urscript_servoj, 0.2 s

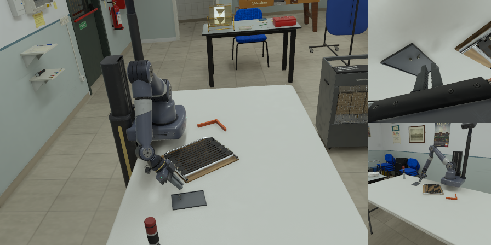R joints 91 59 92 59 44 -137, 185 -440 47, 60 -3 -80, 6 100 0, 10. Torso joints 531. Base. Camera 399 -1564 986, -13 87 -48, 99 9 -10
servoj([1.5892, 1.0366, 1.6084, 1.0275, 0.7689, -2.3858])
rq_move(231)
set_torso([0.531])
set_base([0.000, 0.000, 0.0000])

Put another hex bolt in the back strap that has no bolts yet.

servoj([1.6478, 1.1177, 1.5154, 1.1143, 0.8479, -2.4392])
set_base([0.000, 0.000, -0.0001])
